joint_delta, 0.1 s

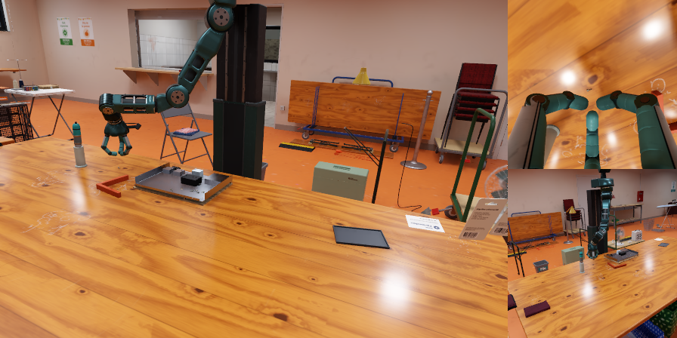R joints 50 24 66 -39 -96 -83, 297 -365 62, 0 0 -100, 86 52 0, 15, tips 0 -16 137, 14 8 136, -14 8 137. Torso joints 753. Base. Camera 1257 692 494, -86 -38 -34, -41 91 5

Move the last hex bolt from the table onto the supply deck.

R499503455500543514501t500500500i500500500m500500500 B500500500
